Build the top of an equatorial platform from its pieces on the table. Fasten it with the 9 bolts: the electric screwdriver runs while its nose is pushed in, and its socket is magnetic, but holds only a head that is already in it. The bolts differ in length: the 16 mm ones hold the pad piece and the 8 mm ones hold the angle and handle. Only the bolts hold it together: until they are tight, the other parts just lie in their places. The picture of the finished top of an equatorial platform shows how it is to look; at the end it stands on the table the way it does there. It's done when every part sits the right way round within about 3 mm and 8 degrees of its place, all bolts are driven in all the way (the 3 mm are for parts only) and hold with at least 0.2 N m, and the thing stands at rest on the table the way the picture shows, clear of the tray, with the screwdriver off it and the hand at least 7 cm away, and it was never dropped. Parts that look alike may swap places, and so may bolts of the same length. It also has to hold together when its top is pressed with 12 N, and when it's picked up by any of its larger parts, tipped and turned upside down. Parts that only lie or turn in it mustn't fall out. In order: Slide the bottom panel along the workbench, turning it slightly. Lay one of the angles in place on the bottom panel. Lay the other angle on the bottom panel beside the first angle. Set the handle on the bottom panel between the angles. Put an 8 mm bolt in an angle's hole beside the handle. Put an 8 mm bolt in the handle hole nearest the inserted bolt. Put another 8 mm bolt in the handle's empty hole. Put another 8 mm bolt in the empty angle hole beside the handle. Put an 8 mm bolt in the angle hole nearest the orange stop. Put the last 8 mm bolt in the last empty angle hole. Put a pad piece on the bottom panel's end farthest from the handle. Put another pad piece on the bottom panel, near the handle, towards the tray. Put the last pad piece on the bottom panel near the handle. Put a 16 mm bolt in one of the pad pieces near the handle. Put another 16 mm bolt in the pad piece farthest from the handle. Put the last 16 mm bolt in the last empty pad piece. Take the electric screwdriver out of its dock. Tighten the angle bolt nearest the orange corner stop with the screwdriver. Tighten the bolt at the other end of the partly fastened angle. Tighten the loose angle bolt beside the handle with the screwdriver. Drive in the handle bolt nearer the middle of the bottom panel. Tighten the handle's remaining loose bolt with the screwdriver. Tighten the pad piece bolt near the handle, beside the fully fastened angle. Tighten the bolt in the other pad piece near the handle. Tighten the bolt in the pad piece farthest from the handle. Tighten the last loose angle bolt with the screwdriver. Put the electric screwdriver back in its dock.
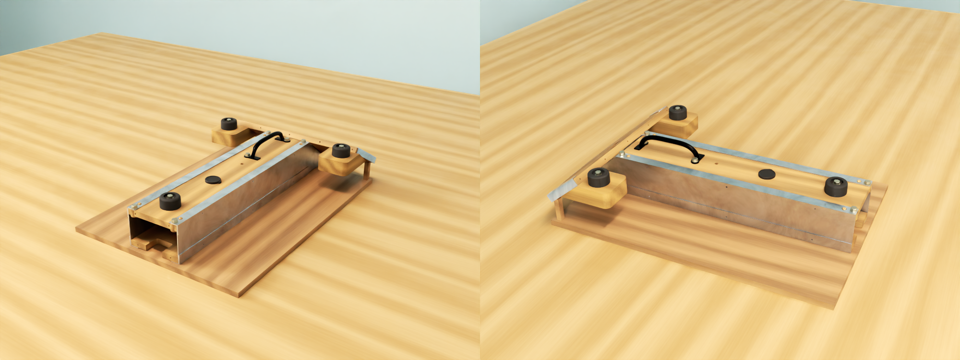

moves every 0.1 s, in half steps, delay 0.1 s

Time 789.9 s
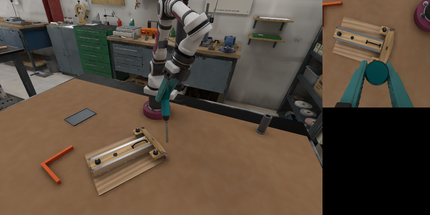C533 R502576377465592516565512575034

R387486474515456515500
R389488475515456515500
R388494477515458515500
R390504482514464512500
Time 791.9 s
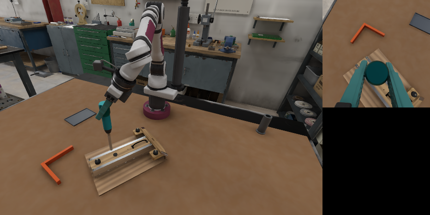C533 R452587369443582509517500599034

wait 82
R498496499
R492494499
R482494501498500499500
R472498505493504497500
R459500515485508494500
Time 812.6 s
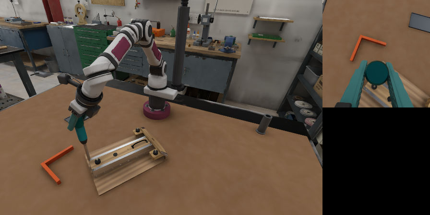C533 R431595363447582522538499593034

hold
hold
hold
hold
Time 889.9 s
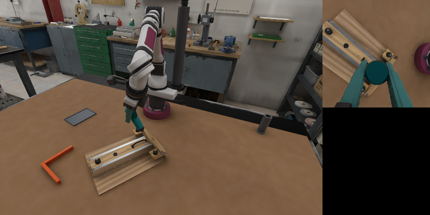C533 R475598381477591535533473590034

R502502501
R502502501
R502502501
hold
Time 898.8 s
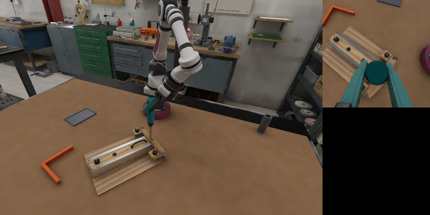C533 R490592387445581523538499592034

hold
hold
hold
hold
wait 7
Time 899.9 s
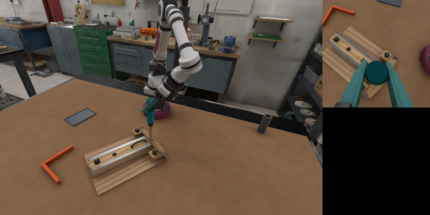C533 R490592387445581523538499592034

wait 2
R501502498
R499508497
R498510499
R499508502
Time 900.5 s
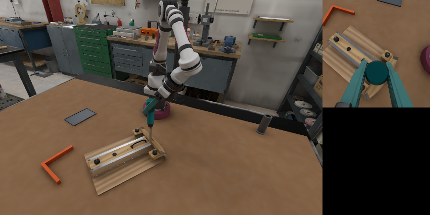C533 R490594386445580523538499592034

R501506503
R502504501
R500502500501500498500
R500502500
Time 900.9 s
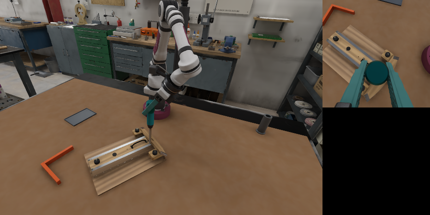C533 R490595387445580523538500592034

hold
hold
hold
hold
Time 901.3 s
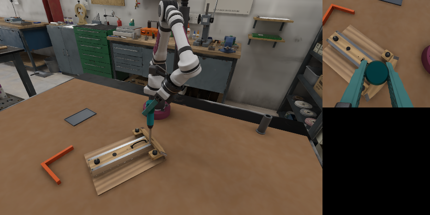C533 R490595387445581523538499592034

hold
hold
hold
hold
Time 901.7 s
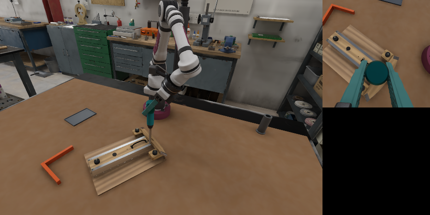C533 R490595387445581523538499592034

hold
hold
hold
hold
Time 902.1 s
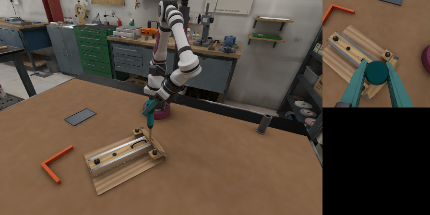C533 R490595387445581523538499592034

hold
hold
hold
hold
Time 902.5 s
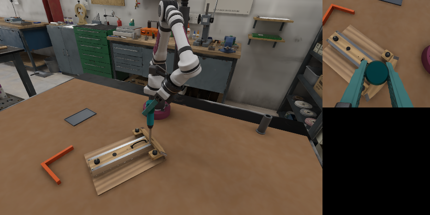C533 R490595387445581523538499592034

hold
hold
hold
hold
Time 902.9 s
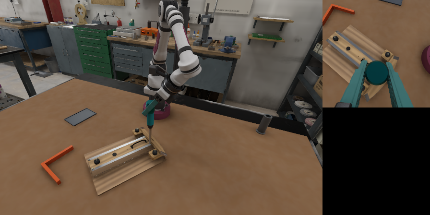C533 R490595387445581523538499592034

hold
hold
hold
hold
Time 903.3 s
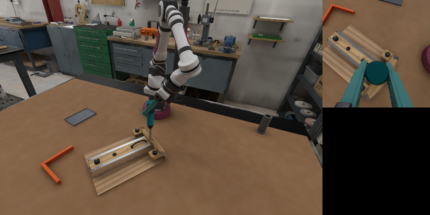C533 R490595387445581523538499592034

R499500497
hold
R499500497
hold
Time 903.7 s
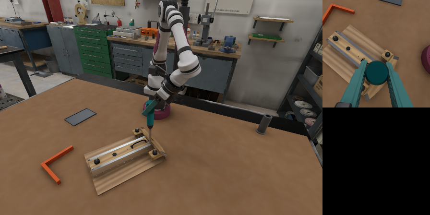C533 R490595386446581524538499592034

hold
R502500501
hold
hold
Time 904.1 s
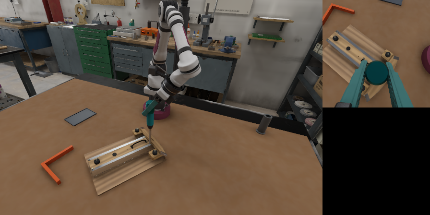C533 R490595386445581523538499592034

hold
hold
hold
hold
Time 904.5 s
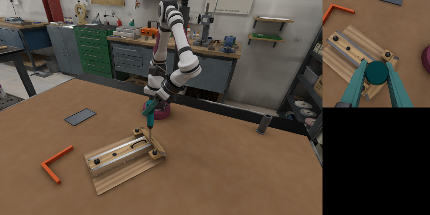C533 R490595386445580523538499592034

hold
hold
hold
hold
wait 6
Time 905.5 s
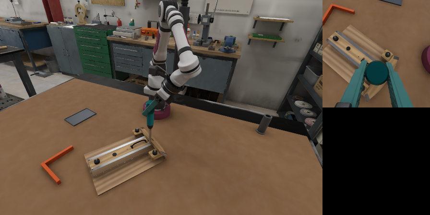C533 R490595386445580523538499592034

hold
hold
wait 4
R500502500
R498508499
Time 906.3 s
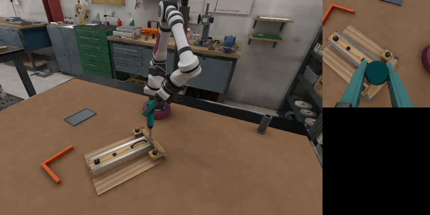C533 R490595386445580523538499592034

R498512499
R499510502
hold
hold
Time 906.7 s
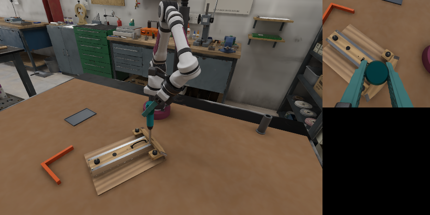C533 R490596386446581523538499592034

hold
hold
hold
hold
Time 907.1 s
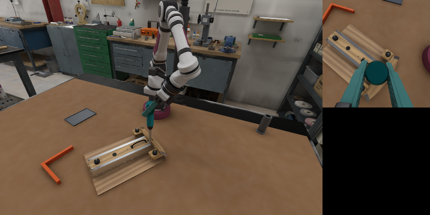C533 R490596387446581523538499592034

hold
R498506499
R498508499
hold
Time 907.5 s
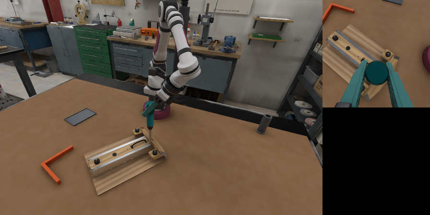C533 R490596387446581523538499592034

hold
hold
hold
hold
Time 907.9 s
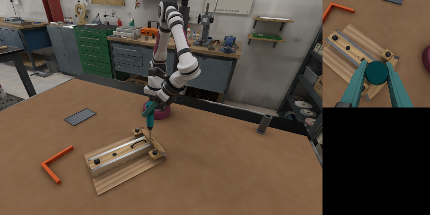C533 R490597386446581523538499592034

hold
hold
hold
R500506500
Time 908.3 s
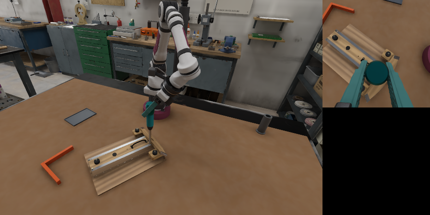C533 R490597386446581523538499592034

hold
hold
R499506502
hold
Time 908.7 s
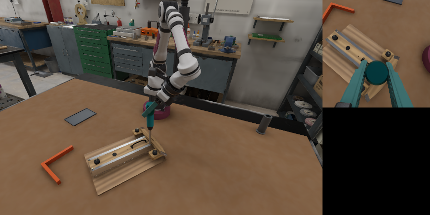C533 R490597386446581523538499592034

hold
R500506500
hold
hold
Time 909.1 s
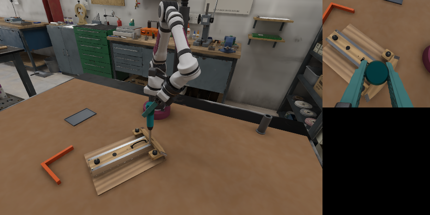C533 R490597386445581523538499593034

R500504500
R500500500
R500498500
hold
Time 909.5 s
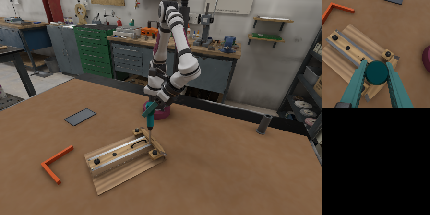C533 R490597386445580523538499592034

hold
R500502500
hold
hold
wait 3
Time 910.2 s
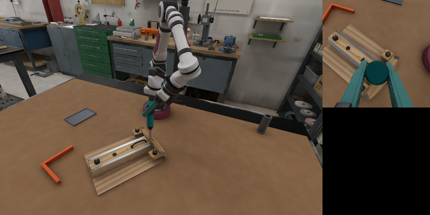C533 R490596386445580523538499592034

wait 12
R496502498502500496500
R493502497502500494500
R483504493505500489500
R475506487507500483500
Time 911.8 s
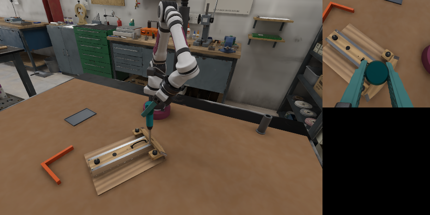C533 R489596386447581524538497592034

R468508484509500478500
R466508483510500476500
R467510486509500478500
R470510488508498482500
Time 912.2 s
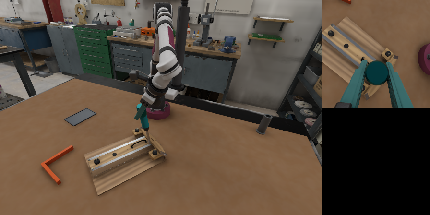C533 R483597383460586530537485592034

R477508493505498487500
R486506496503500493500
R497502501500500500500
R508498506497500507500
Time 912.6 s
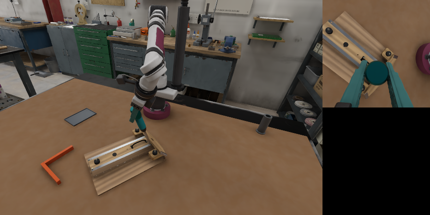C533 R479598381470589534535477591034

R512494507496500509500
R507494503497500507500
R504494502
R500494500
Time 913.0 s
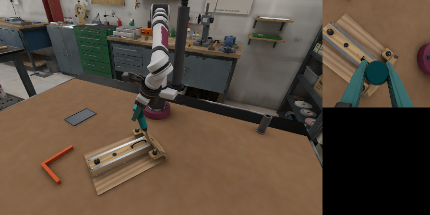C533 R481597382465588532536481591034

R500492500
R500494500
hold
hold
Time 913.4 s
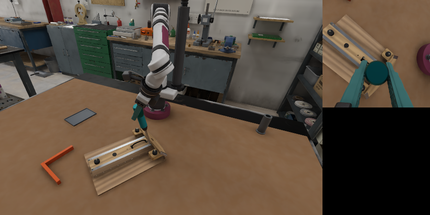C533 R481596382464588532536482591034

hold
hold
hold
hold
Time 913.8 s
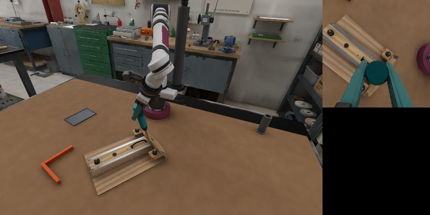C533 R481596382465588532536482591034

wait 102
R500494500
R500490500
R502478501499500502500
R502468501
R502456501498500506500
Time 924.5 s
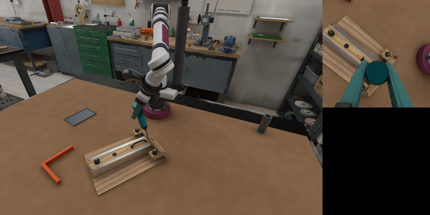C533 R481594382464588532536482591034

R497450503495500511500
R472460504492500518500
R443478502491500522500
R441502501489500521500
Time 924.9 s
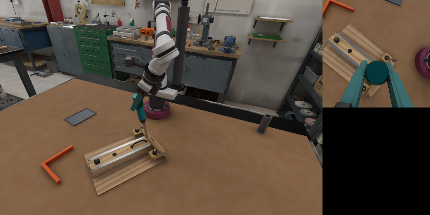C533 R480586383459587529537487592034

R457518499490500518500
R478528500495500511500
R494530500
R503524499
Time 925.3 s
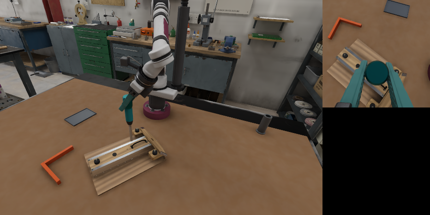C533 R469589383447581523538499592034

R503514499
hold
R500502500
hold
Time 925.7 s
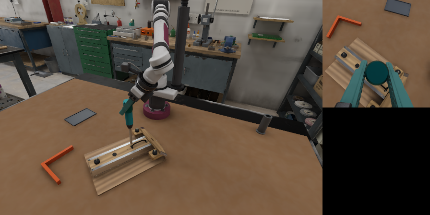C533 R470592383447581523538499592034

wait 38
R500500500
R494504500
R488508497
R492510499
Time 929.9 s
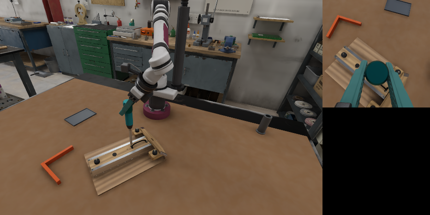C533 R469593383447581523538499592034

R498508499
R500504500
R500504500
hold
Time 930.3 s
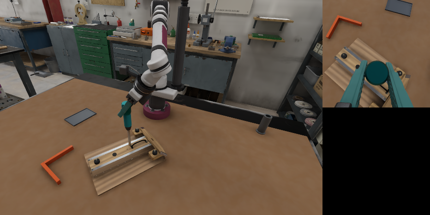C533 R468594382446581523538499592034

hold
R498504499
R496504498
hold
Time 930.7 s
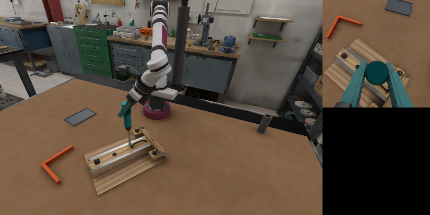C533 R468595382447581523538499592034

R497502501
hold
R497502501499500502500
R500498500
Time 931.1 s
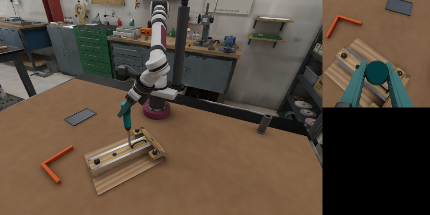C533 R467595382447582523538498592034

R500494500
R502490501
R502488501
R506490502
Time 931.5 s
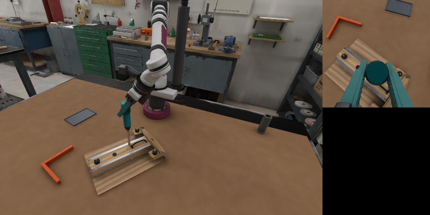C533 R467594382447581523538499592034

R508492506
hold
hold
hold
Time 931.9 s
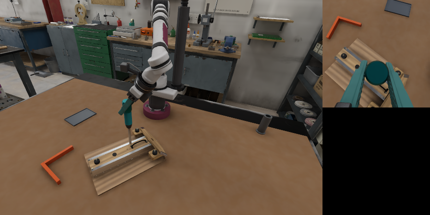C533 R469593383446581523538499592034

hold
hold
hold
hold
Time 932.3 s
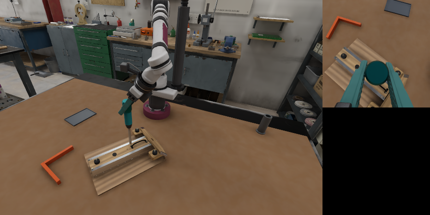C533 R469593383446581523538499592034

hold
hold
hold
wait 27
R507500503497500503500
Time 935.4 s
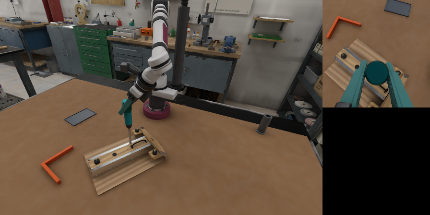C533 R469593383446581523538499592034

R514502508493500506500
R522502516490500509500
R526502522486500512500
R526502526485500515500
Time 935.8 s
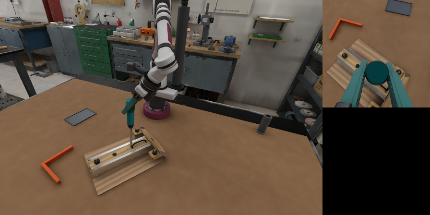C533 R471593385443580519538505592034

R524504525485502515500
R520506519486502512500
R515504515490500509500
R510504508
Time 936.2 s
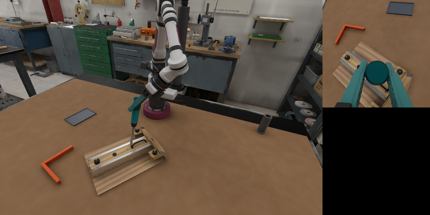C533 R476595390434574509536521591034

R503504503
R500506500500502500500
R498506499
R501504498
